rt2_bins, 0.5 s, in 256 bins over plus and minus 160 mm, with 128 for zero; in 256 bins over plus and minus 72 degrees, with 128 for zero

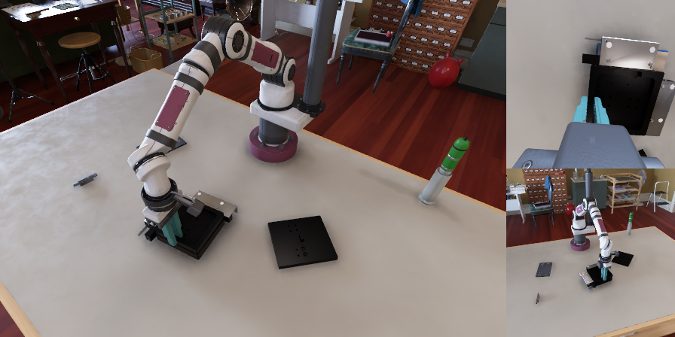R 487 46 60, -3 -1 -100, -98 -17 3, 11. Camera 693 424 652, -59 -43 -68, -60 80 1

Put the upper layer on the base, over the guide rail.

0 127 126 124 128 127 128 255
